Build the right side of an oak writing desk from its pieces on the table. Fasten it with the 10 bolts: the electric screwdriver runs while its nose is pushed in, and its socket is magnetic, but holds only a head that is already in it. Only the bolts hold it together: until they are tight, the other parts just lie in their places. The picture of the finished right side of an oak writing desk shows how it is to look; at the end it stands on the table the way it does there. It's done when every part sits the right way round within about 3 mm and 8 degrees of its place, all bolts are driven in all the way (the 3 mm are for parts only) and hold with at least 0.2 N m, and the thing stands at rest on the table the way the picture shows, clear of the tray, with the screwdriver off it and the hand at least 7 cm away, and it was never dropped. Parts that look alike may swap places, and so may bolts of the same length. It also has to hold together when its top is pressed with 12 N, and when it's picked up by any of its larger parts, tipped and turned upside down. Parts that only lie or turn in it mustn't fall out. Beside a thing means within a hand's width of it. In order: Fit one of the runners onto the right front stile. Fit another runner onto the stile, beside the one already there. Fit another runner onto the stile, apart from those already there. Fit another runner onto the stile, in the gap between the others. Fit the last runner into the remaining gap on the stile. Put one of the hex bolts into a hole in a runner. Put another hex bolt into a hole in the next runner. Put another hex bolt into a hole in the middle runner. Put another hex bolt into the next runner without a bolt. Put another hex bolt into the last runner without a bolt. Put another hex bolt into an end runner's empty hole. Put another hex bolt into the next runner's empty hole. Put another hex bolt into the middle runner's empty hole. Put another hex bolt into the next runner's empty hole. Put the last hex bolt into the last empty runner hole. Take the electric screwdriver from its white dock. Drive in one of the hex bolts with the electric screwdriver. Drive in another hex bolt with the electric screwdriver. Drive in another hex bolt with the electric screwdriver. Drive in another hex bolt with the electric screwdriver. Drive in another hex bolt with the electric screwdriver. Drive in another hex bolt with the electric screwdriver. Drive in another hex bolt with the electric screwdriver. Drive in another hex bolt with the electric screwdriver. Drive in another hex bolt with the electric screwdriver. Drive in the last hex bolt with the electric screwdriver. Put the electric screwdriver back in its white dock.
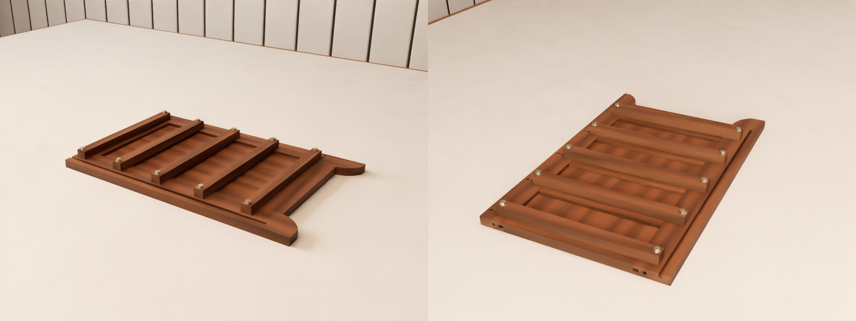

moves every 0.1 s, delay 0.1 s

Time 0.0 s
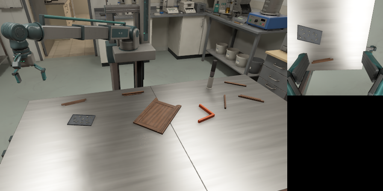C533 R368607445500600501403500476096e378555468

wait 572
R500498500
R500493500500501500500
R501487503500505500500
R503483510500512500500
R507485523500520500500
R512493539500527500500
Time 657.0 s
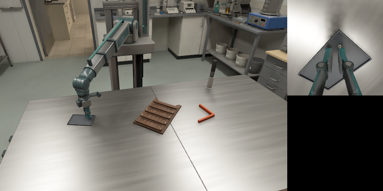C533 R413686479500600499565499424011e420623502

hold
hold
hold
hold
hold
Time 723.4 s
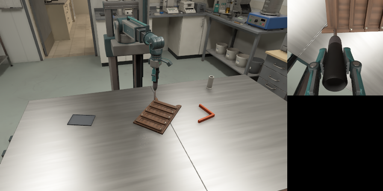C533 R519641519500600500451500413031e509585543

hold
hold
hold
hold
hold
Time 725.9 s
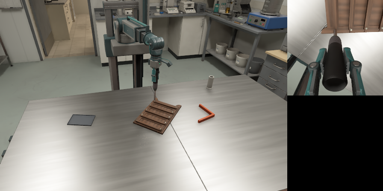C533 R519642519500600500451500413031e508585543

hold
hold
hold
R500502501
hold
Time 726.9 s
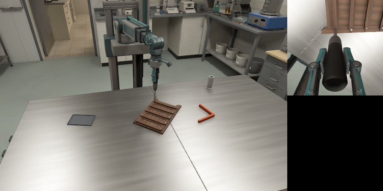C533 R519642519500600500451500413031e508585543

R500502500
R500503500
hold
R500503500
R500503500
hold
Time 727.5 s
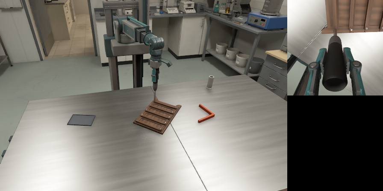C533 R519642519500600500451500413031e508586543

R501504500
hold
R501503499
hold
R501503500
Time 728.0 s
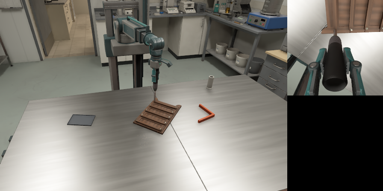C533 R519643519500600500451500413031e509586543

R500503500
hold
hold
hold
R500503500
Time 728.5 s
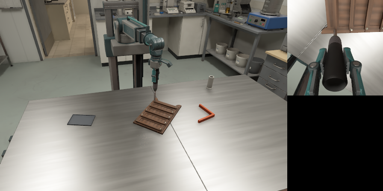C533 R519643519500600500451500413031e509586543

hold
hold
R500503500
hold
R500503500
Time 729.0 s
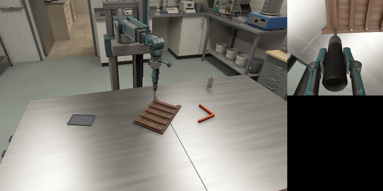C533 R519643519500600500451500413031e509586543

hold
R500503500
hold
R500503500
hold
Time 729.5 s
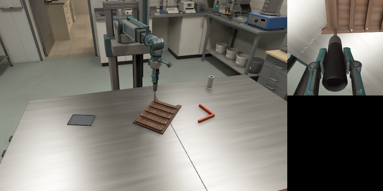C533 R519643519500600500451500413031e509586543

R500503500
hold
hold
hold
hold
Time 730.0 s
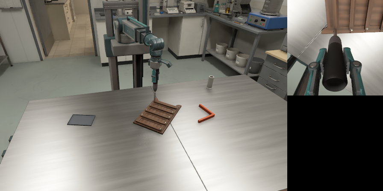C533 R519643519500600500451500413031e509586543

R500503500
hold
hold
R500504501
hold
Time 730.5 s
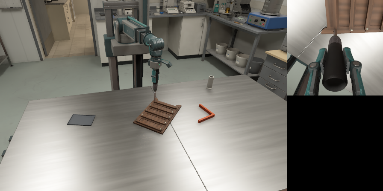C533 R519643519500600500451500413031e509587543

hold
R501503500
hold
R501504499
R500504499
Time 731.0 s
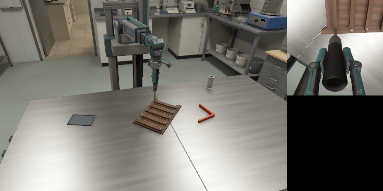C533 R519644519500600500451500413031e509587543

hold
hold
hold
hold
R500504501
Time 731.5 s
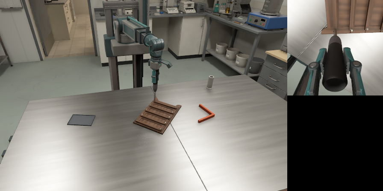C533 R519644519500600500451500413031e509587542

hold
hold
hold
R500504500
hold
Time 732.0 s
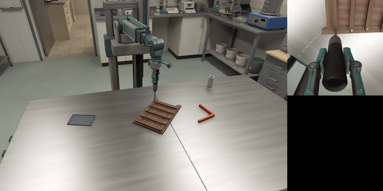C533 R519644519500600500451500413031e509587543

hold
R500504500
hold
hold
hold
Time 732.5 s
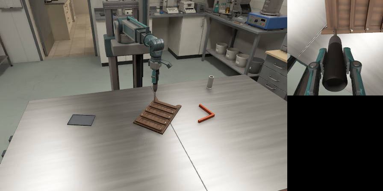C533 R519644519500600500451500413031e509587543

hold
hold
hold
hold
hold
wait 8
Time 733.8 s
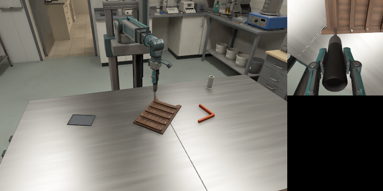C533 R519644519500600500451500413031e509587543

hold
hold
hold
hold
hold
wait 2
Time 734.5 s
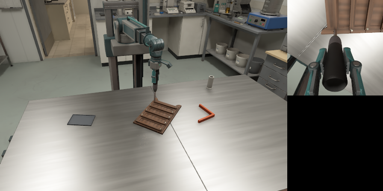C533 R519644519500600500451500413031e509587543

hold
hold
hold
hold
hold
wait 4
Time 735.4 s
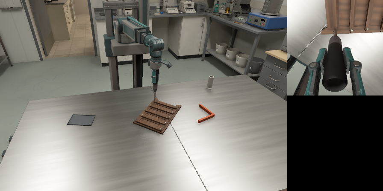C533 R519644519500600500451500413031e509587543

hold
hold
hold
hold
hold
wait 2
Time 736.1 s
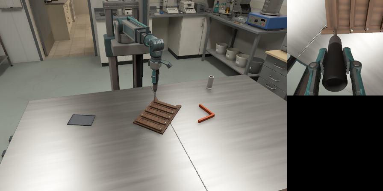C533 R519644519500600500451500413031e509587543

hold
hold
hold
hold
hold
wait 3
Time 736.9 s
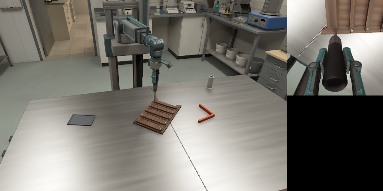C533 R519644519500600500451500413031e509587543

hold
hold
hold
hold
hold
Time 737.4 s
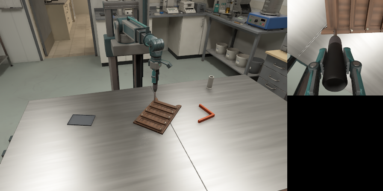C533 R519644519500600500451500413031e509587543

hold
hold
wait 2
R500504499
R499502498502500499500
R497499495504500498500
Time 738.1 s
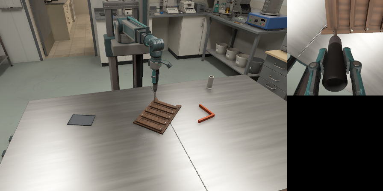C533 R519644519500600500451500413031e509587542

R493499488507500496500
R490500481511500494500
R487502475516500492500
R485504471518500490500
R483506470519500489500
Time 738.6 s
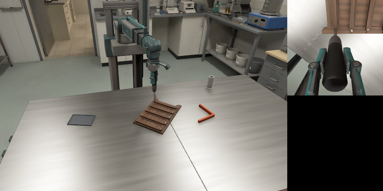C533 R516644513508599514451516414031e502588527

R482507470519500489500
R483508472518500489500
R486508476515500491500
R490505482511500493500
R494501489
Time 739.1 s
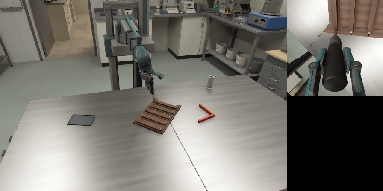C533 R510647502521590538456544422031e491595505

R498495497502500499500
R501489503498500501500
R504484508493500504500
R506480512488500507500
R507480514485500509500
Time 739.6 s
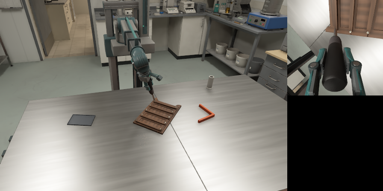C533 R510644502521590537456543421031e493591507

R508482515483500510500
R507485514482500510500
R507489514482500510500
R506492511482500509500
R505496509484500509500
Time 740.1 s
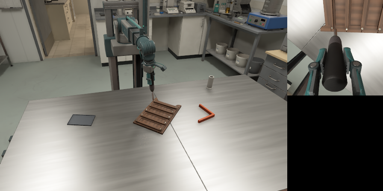C533 R512638507508599515452517414031e501582525

R503499505487500507500
R502501503492500505500
hold
R501501501498500501500
hold
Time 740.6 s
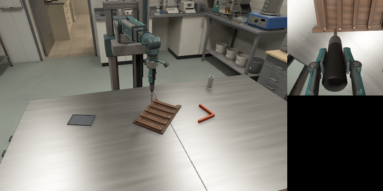C533 R513638509500600501451501413031e504582533

hold
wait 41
R499499499
R498499497
R496500494
R495500492
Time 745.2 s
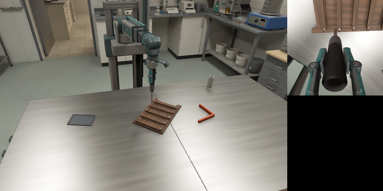C533 R513638509500600500451500413031e504582533

R494501491
R496501493
R498502495
R499503498
R499503499
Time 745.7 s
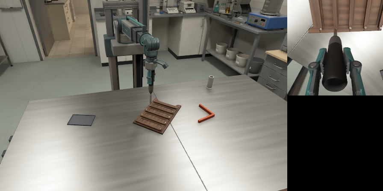C533 R512639506500600500451500413031e503583530

R499503500
R499503500
R500503500
R500503500
hold
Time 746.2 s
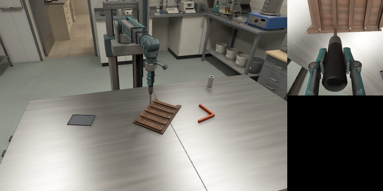C533 R511641506500600500451500413031e503584530

R499500501
R500499500
R500499501
R501499501
R502500501
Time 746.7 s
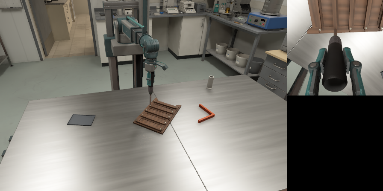C533 R511641506500600500451500413031e503585530

R502499501
R502500501
hold
hold
hold
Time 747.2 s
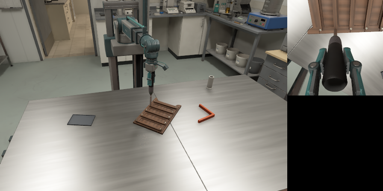C533 R512642506500600500451500413031e503585531

R500500500
hold
hold
hold
hold
hold
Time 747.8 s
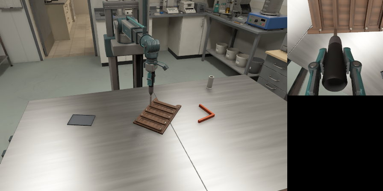C533 R512642506500600500451500413031e503585531

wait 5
R500501500
R500502500
R500503499
R500504499
hold
R500503499
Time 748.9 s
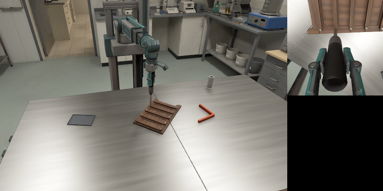C533 R512642506500600500451500413031e503585530

hold
hold
hold
hold
hold
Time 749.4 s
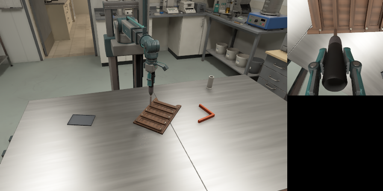C533 R512642506500600500451500413031e503585530

hold
hold
hold
hold
hold
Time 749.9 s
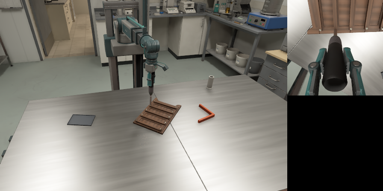C533 R512642506500600500451500413031e503585530

hold
R500503500
hold
R500504500
hold
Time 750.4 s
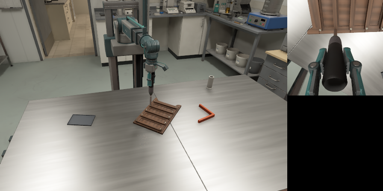C533 R512642506500600500451500413031e503586530

hold
hold
hold
R500503500
hold
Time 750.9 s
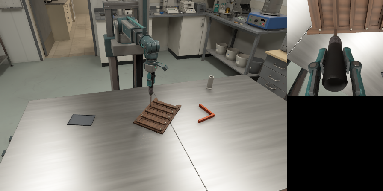C533 R512643506500600500451500413031e503586530

hold
R500503500
hold
hold
R499503500
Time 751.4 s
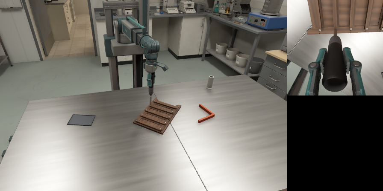C533 R512643506500600500451500413031e503586531

hold
R500504500
hold
hold
hold
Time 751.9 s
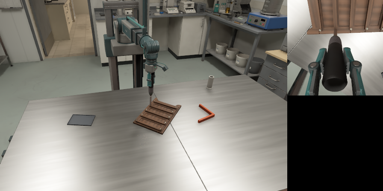C533 R512643506500600500451500413031e503586531

hold
hold
R500504499
hold
hold
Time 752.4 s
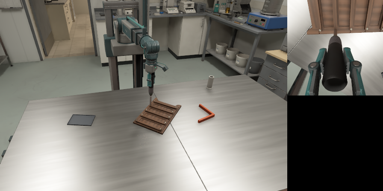C533 R512643506500600500451500413031e503586530

hold
hold
R500504500
hold
R500503500
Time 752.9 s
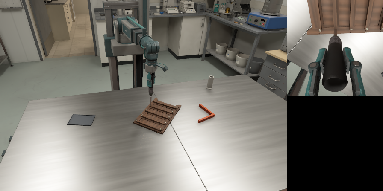C533 R512643506500600500451500413031e503587530

hold
hold
hold
R500503500
hold
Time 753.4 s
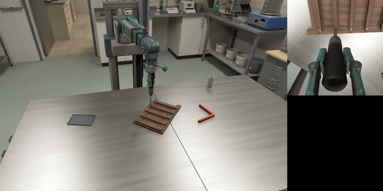C533 R512643506500600500451500413031e503587530

hold
R500503500
hold
R499504500
hold
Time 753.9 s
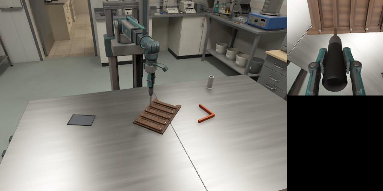C533 R512644506500600500451500413031e503587531

hold
hold
R500503500
hold
R500504500
